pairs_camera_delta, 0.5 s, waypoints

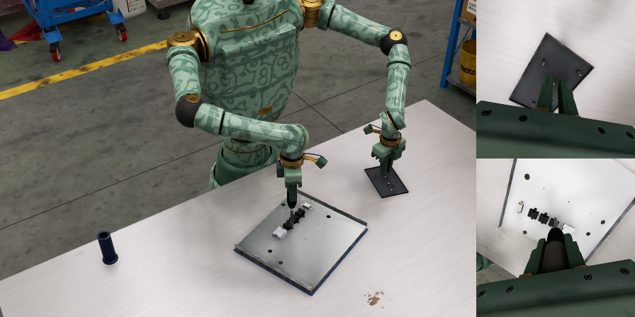R 161 103 1753, 6 76 65, 0 65 -76, 29. L 502 38 2009, 5 76 64, 83 -39 40, 10. Base. Camera 1380, -5 -77 -64

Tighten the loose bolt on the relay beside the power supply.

R: position x=+0 y=-1 z=-1 rotation rx=-0.1 ry=+0.0 rz=+0.0 grip=-29 | L: position x=+0 y=+0 z=+0 | base forward=+0 left=+0 turn_left=+0.0
